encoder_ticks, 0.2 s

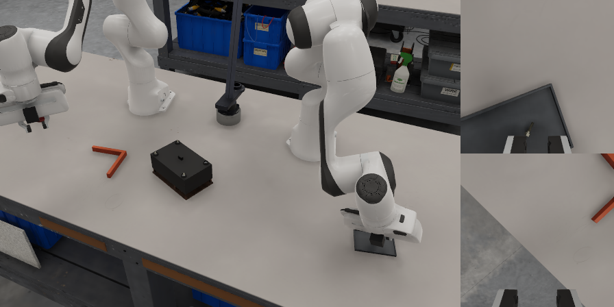R joints 5 6 -3 122 0 53 -47, 615 -336 1019, 0 0 -100, -76 65 0, 33. L joints 3 30 -35 136 -14 33 -21, 410 661 803, -39 25 -89, 11 97 22, 18. Camera 1275 567 1697, -71 -31 -63, -41 91 1
2107,2120,2019,3434,2050,2649,1510,33,2081,2389,1648,3590,1889,2424,1803,18

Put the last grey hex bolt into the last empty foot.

2107,2120,2019,3434,2050,2649,1510,33,2111,2408,1641,3566,1817,2484,1747,19
